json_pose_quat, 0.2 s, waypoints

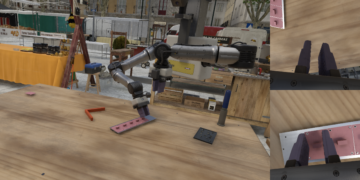R 429 19 48, -1 57 -82, 100 1 0, 28. L 545 185 266, 0 0 -100, -5 100 0, 18. Base. Camera 1230 707 501, -68 -67 -28, -72 69 9
{"right": {"position": [0.429, 0.019, 0.048], "rotation": [0.214, -0.671, -0.678, -0.212], "gripper": 0.028}, "left": {"position": [0.545, 0.185, 0.266], "rotation": [0.001, -0.024, 1.000, 0.000], "gripper": 0.018}, "base": [0.000, 0.000, 0.000]}

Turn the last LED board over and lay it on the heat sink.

{"right": {"position": [0.429, 0.017, 0.090], "rotation": [0.214, -0.668, -0.680, -0.213]}, "left": {"position": [0.544, 0.184, 0.266], "rotation": [0.003, -0.022, 1.000, 0.001]}, "base": [0.000, 0.000, -0.001]}
